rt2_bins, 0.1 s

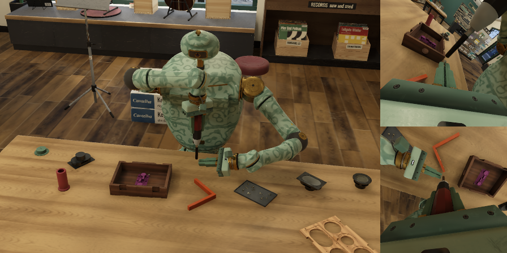R 509 38 256, 1 0 -100, 57 -82 1, 31. L 506 62 97, -10 -97 -21, -92 1 39, 2. Base. Camera 1918 236 1089, -86 -14 -50, -16 99 1

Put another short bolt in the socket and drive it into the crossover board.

0 128 128 128 128 128 128 205 128 128 128 128 128 128 249 128 128 128
